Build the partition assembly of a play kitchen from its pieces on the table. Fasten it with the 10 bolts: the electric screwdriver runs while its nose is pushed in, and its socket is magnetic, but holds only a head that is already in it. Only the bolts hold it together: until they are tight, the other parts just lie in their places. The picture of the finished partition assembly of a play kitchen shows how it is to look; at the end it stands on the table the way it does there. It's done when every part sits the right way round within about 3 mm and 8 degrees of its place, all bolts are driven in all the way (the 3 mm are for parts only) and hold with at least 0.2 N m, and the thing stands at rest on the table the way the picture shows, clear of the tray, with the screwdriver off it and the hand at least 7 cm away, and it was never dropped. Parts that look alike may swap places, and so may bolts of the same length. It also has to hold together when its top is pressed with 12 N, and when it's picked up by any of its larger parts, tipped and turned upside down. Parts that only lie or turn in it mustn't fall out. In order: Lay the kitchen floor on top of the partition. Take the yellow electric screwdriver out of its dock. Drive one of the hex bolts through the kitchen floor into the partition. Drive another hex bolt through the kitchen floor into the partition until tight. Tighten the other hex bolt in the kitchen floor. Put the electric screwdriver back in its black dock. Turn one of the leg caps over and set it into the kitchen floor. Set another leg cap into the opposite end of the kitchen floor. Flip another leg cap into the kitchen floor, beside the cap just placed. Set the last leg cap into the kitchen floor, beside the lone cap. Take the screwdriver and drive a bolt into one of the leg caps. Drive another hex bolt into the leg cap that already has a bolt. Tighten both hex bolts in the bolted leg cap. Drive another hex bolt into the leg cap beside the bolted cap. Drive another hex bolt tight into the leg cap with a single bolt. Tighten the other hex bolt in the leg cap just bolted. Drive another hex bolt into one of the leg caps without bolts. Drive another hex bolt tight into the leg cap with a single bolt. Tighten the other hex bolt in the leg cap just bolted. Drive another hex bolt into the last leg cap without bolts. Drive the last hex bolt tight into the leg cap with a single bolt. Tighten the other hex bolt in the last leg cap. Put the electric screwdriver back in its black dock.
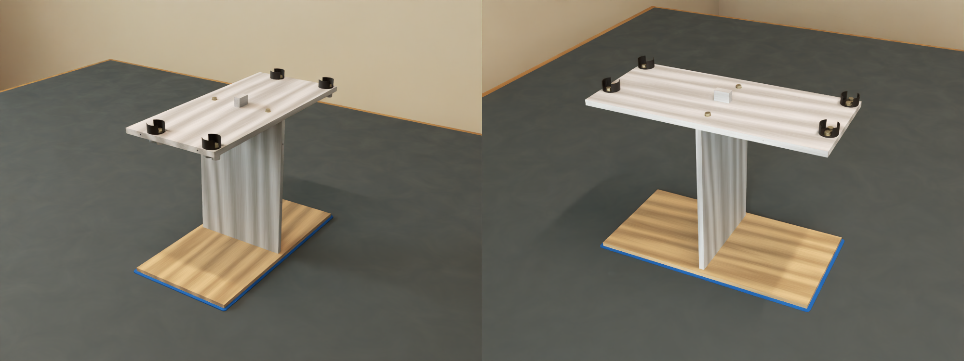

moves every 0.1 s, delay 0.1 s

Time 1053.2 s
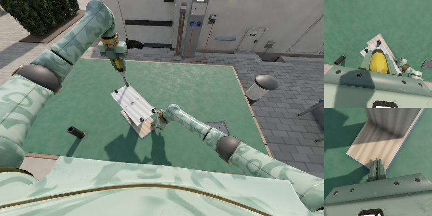C557 R483668328443582506511500599002e561603273 L445593371501600503600499490033e410557310 E505557

L501491500
L502495501
L503497502
L505499503
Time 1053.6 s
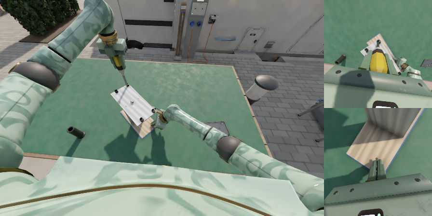C557 R483668328443582506511500599002e561603273 L446591371502600503599499490033e411555311 E505557

L505500503
L504501502
hold
Le502504500
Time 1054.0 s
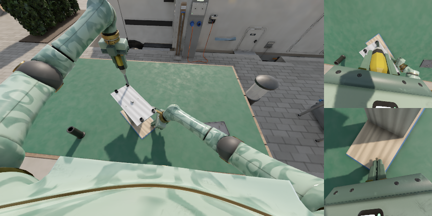C557 R483668328443582506511500599002e561603273 L447591372502600503599499490033e413555312 E505557

L500499500
L500500500
L500500500
hold
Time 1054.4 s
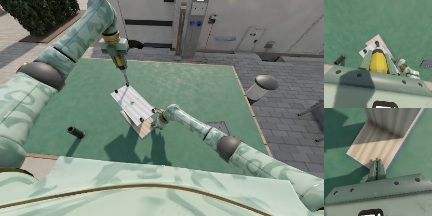C557 R483668328443582506511500599002e561603273 L447591372502600503599499490033e413556312 E505557

L501500500
L501500499
hold
hold
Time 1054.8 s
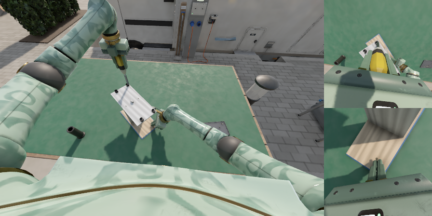C557 R483668328443582506511500599002e561603273 L447592372501600503600499490033e413556312 E505557

L500500500
hold
hold
hold
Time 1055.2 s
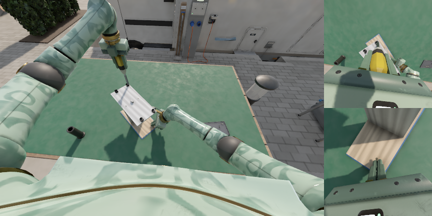C557 R483668328443582506511500599002e561603273 L447592372501600503600499490033e413556312 E505557

hold
hold
hold
L500501499
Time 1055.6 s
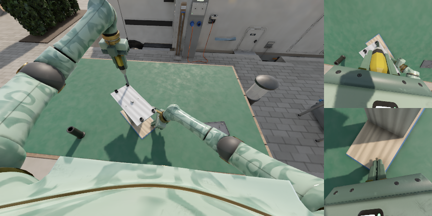C557 R483668328443582506511500599002e561603273 L447592372501600503600499490033e413556312 E505557

L500503499
L499504499
L500505499
L500505499
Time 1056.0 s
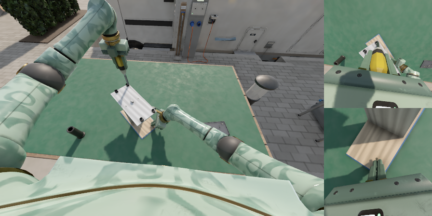C557 R483668328443582507511499599002e561603273 L447592372502600504599499490033e413557311 E505557

hold
hold
hold
L500503500
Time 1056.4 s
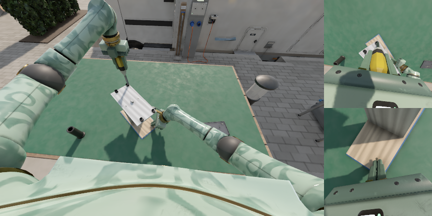C557 R483668328443582507511499599002e561603273 L447593372502600504599499490033e413557311 E505557

hold
hold
hold
hold
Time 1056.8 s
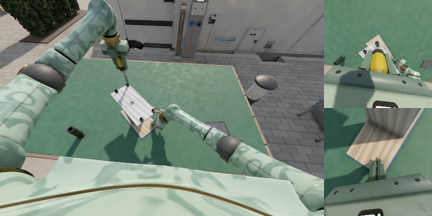C557 R483668328443582507511499599002e561603273 L447593372502600503599499490033e413557311 E505557

hold
hold
hold
L500503500
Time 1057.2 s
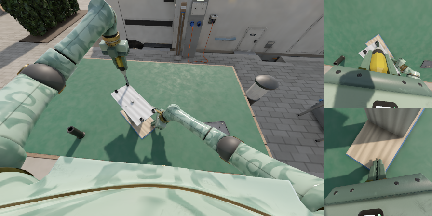C557 R483668328443582507511499599002e561603273 L447593372502600503599499490033e413557311 E505557

hold
hold
hold
hold
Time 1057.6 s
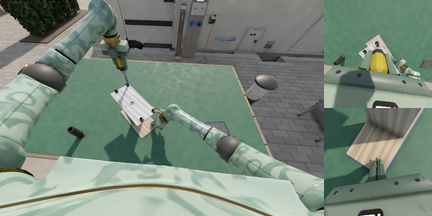C557 R483668328443582507511499599002e561603273 L447593373502600503599499490033e413557312 E505557

hold
hold
hold
hold
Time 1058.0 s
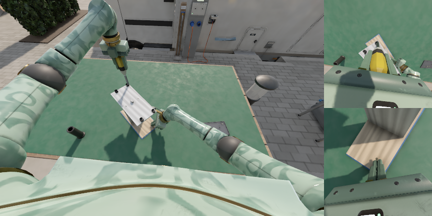C557 R483668328443582507511499599002e561603273 L447593372502600503599499490033e413557311 E505557

L500503500
hold
hold
hold
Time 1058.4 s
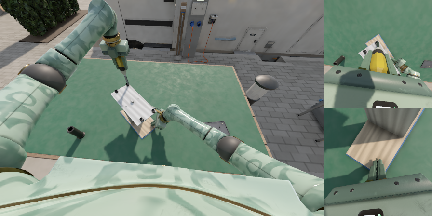C557 R483668328443582507511499599002e561603273 L447593373502600503599499490033e413557312 E505557

hold
hold
L499503499
hold
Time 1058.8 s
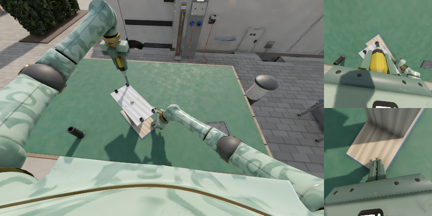C557 R483668328443582507511499599002e561603273 L447593373502600503599499490033e413557312 E505557

hold
L500503500
hold
hold
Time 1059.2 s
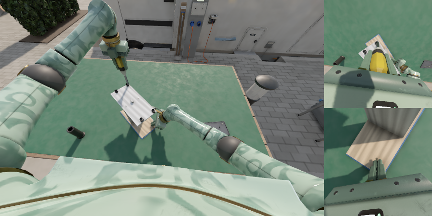C557 R483668328443582507511499599002e561603273 L447594372502600503599499490033e413558311 E505557

hold
hold
hold
hold
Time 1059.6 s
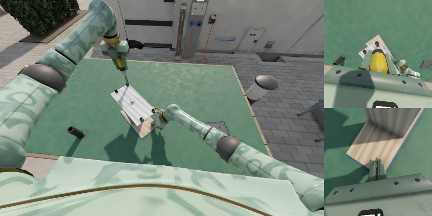C557 R483668328443582507511499599002e561603273 L447593372502600503599499490033e413558311 E505557

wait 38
L500501499
L500499499
L500495499
L500491499
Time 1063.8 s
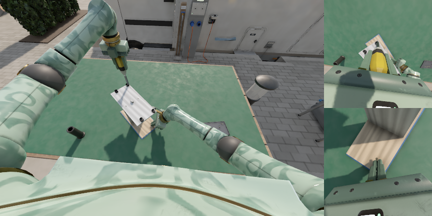C557 R483668328443582506511500599002e561603273 L447593372502600503600499490033e413557311 E505557

L501484498
R501501499 L503480495
R502499499 L508481489500500499500
R503495498 L514484483500500498500
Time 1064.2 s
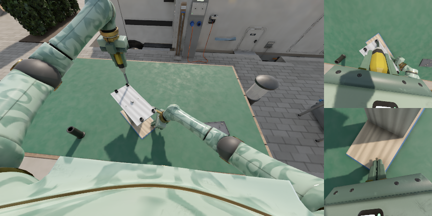C557 R483668328443582506511500599002e561603273 L448587371502600503599499490033e412554312 E505557

R506488497500500502500 L523487475500500497500
R510480496500500504500 L529489468499500496500
R515471494501500508500 L532492464499500496500
R517463493501500512500 L531493464499500496500e496501498
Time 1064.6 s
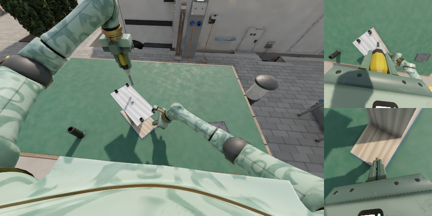C557 R486662326441580507511500599002e566603272 L458583360506600503599494490033e408551311 E505557

R517458490501500515500e535503482 L532494464499500496500
R517455489501499517500 L534494465499500496500
R518454489501499518500 L535495466499500496500
R520454490501499518500 L535496466499500496500
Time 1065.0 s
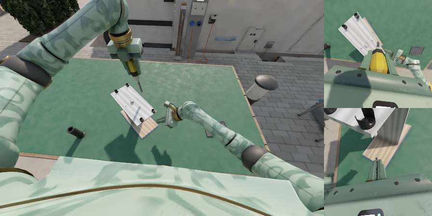C557 R495642322423564508511500599002e585604263 L473581344512599503599488490033e408551311 E505557

R520455490501500518500 L534495466499500496500
R520456490501500518500 L534494466499500496500e513501505
R518458490502500517500 L533494465500500495500
R516463491502499514500 L532495465500500495500
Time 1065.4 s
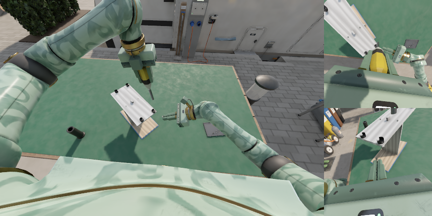C557 R503624318411544510511501599002e596602255 L487579330518598503598483490033e413551313 E505557

R512473493501499511500 L527495469499500496500
R508483495500500507500 L523495474499500497500
R504492498500500504500 L516495482
L511495488500500498500
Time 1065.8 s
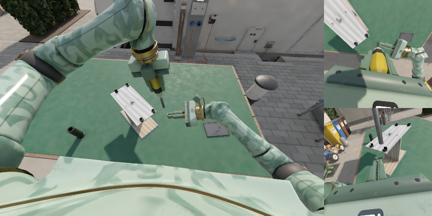C557 R507616316406534510510501599002e600601252 L497577319522598502597479491033e418549315 E505557

L505497493e505503501
hold
hold
L500498500
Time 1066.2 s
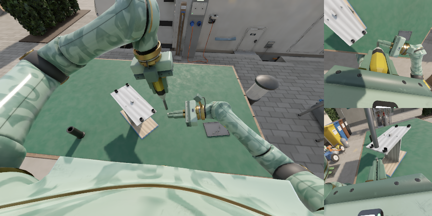C557 R507616316406533509510501599002e600601252 L498577318523597502597477491033e420550315 E505557

hold
hold
hold
hold
hold
hold
hold
hold
hold
R500499499
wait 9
L500500499
L501503498
L502508496
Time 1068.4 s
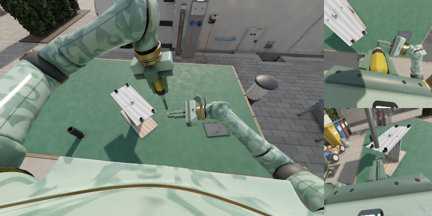C557 R507616316406533509510501599002e600601252 L499577318523597502597477491033e420550315 E505557

L503512494
L503513494
L501509496
L500506498
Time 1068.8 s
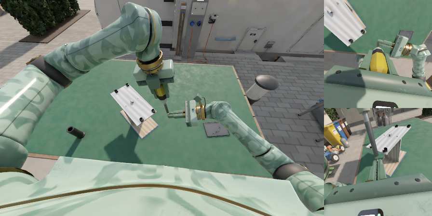C557 R507616316406533509510501599002e600601252 L500582316523597502597477491033e420554314 E505557

L500504499
L500503499
L500502500
L501503500
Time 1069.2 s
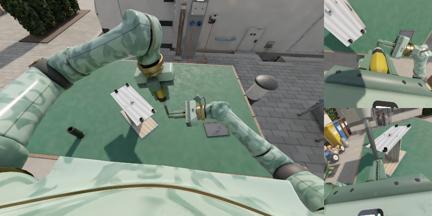C557 R507616316406534509510501599002e600601252 L500584316523597502597477491033e420555314 E505557

L502503500
L502503499
L502503499
L501504499
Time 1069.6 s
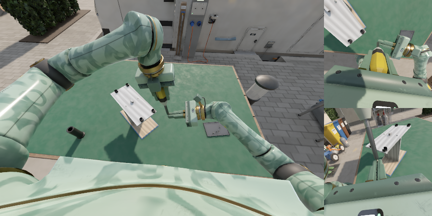C557 R507616316406534509510501599002e600601252 L500585316523597502597478491033e420556314 E505557

L501504499
L501504498
hold
L500503499
